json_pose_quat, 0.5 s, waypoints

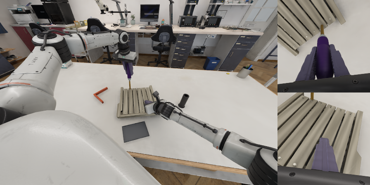R 524 288 804, 40 71 -58, 87 -49 0, 0. L 578 491 947, 23 6 -97, -27 96 0, 30. Base. Head 38 42. Camera 134 51 1307, 58 46 -67, 62 -78 0
{"right": {"position": [0.524, 0.288, 0.804], "rotation": [0.232, -0.767, -0.449, -0.395], "gripper": 0.000}, "left": {"position": [0.578, 0.491, 0.947], "rotation": [0.118, -0.134, 0.984, 0.016], "gripper": 0.030}, "base": [0.000, 0.000, 0.000], "head": [0.670, 0.736]}

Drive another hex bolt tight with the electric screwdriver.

{"right": {"position": [0.525, 0.287, 0.796], "rotation": [0.228, -0.770, -0.449, -0.391], "gripper": 0.001}, "left": {"position": [0.578, 0.491, 0.939], "rotation": [0.117, -0.134, 0.984, 0.016], "gripper": 0.020}, "head": [0.673, 0.736]}
